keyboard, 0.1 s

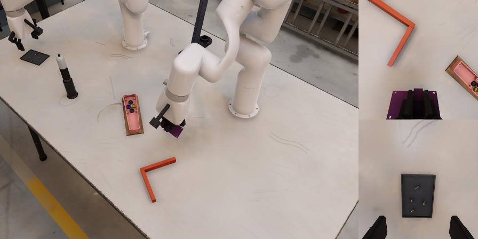R -689 910 1253, 0 100 0, -38 0 -93, 89. L -32 863 729, -20 98 2, -78 -18 60, 15. Camera 1001, 1 76 65, 100 -1 0

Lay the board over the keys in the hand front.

L> a15 f1 w16 k2 e3 j2 x6
